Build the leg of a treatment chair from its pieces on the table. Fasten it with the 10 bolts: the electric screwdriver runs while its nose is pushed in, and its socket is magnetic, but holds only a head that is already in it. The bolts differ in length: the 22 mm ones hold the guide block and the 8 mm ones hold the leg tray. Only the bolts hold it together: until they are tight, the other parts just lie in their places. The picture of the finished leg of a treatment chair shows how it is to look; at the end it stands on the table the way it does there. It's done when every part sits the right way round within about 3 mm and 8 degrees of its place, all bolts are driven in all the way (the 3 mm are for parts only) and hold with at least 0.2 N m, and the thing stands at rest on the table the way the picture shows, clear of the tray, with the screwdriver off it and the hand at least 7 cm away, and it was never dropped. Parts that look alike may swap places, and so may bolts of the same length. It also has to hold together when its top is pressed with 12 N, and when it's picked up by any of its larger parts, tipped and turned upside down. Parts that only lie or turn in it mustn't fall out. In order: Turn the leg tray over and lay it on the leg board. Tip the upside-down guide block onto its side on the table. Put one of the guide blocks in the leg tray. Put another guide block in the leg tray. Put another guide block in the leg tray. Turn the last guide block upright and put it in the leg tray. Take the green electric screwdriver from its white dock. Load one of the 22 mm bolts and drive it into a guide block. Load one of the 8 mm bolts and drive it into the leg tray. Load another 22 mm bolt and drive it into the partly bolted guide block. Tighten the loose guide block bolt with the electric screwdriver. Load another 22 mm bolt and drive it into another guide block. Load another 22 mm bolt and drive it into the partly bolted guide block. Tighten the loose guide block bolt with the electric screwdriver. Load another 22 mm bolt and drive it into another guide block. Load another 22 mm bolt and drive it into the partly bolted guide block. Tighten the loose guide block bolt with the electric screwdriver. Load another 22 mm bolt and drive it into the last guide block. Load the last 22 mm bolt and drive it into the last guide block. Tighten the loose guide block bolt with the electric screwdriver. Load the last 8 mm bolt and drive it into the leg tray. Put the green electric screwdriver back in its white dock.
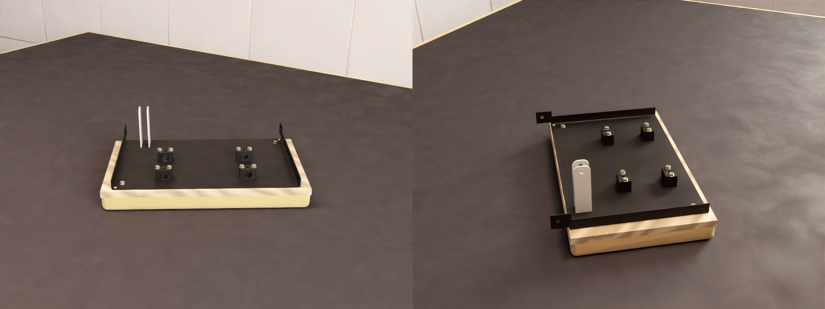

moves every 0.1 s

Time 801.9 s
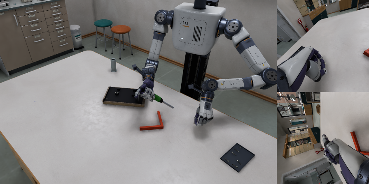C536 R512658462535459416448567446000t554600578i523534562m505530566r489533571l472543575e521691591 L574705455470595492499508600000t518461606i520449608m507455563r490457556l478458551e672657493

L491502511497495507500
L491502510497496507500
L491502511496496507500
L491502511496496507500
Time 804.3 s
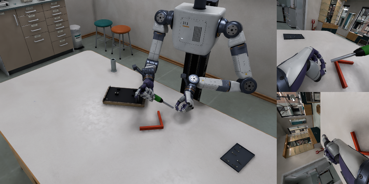C536 R512658462535459416448567446000t554600578i523534562m505530566r489533571l472543575e521691591 L552702477428559464463511592000t518461606i520449608m507455563r490457556l478458551e659682514

hold
hold
Lt501496499
hold
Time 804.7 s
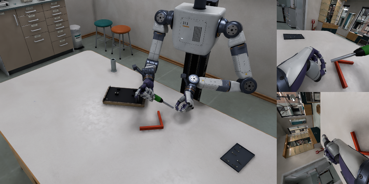C536 R512658462535459416448567446000t554600578i523534562m505530566r489533571l472543575e521691591 L552702477428559464463511592000t518461606i520449608m507455563r490457556l478458551e659682514

hold
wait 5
Lt501496498
hold
hold
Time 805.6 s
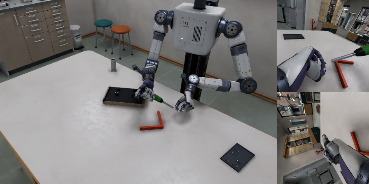C536 R512658462535459416448567446000t554600578i523534562m505530566r489533571l472543575e521691591 L552702477428559464463511592000t518461606i520449608m507455563r490457556l478458551e659682514

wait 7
L499499500
L495496499501500501500
L491493497
L490493497501500501500
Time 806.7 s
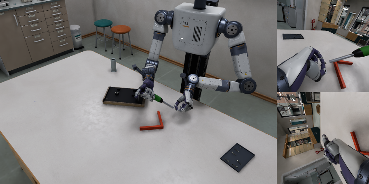C536 R512658462535459416448567446000t554600578i523534562m505530566r489533571l472543575e521691591 L550701477427559464463510592000t518461606i520449608m507455563r490457556l478458551e658682514

L493495499
L496496500
L498497500
L498498501
